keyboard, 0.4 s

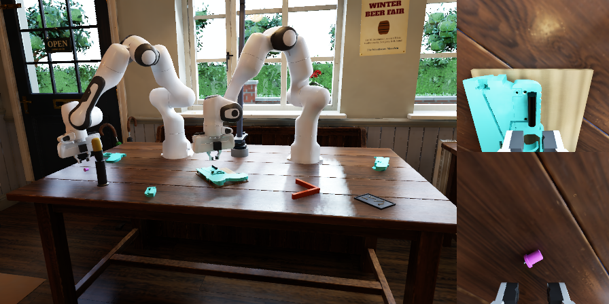R -729 415 1509, 12 99 -2, 75 -7 65, 26. L -76 395 1424, 0 100 0, 90 0 44, 16. Camera 474, -1 25 97, 100 2 0

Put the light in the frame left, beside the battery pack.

R> d5 f5 w7 e24 j2 z3
